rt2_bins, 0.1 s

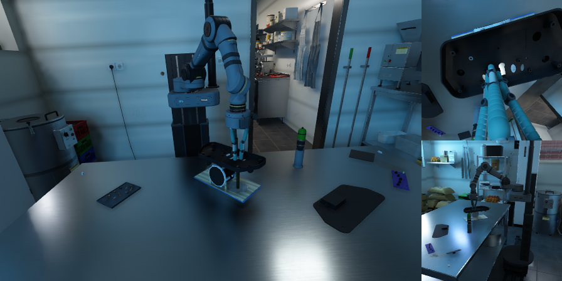R 525 230 124, 0 -1 -100, -31 -95 1, 15. Base. Camera 1293 96 512, -93 3 -37, 5 100 -5

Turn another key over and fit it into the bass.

0 128 128 128 128 128 128 238 128 128 128
